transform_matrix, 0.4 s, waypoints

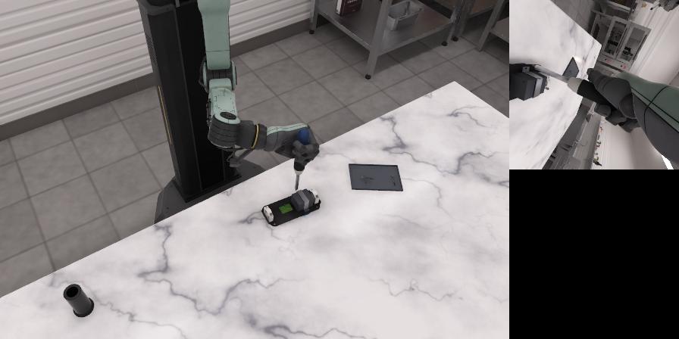R 504 55 166, 89 32 -33, -35 94 -4, 0, tips 79 114 95, 28 38 84, 7 37 70, -16 38 60. Camera 1016 -461 996, -55 34 -76, 53 85 0
matrix: -0.298 -0.347 0.889 0.504 -0.150 0.937 0.316 0.055 -0.943 -0.039 -0.332 0.166; gripper: 0.000; thumb: 0.079 0.114 0.095; index: 0.028 0.038 0.084; middle: 0.007 0.037 0.070; ring: -0.016 0.038 0.060

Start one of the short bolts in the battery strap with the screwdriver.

matrix: -0.304 -0.348 0.887 0.510 -0.152 0.937 0.315 0.052 -0.941 -0.039 -0.337 0.163; thumb: 0.079 0.114 0.096; index: 0.028 0.038 0.079; middle: 0.006 0.040 0.069; ring: -0.016 0.041 0.058
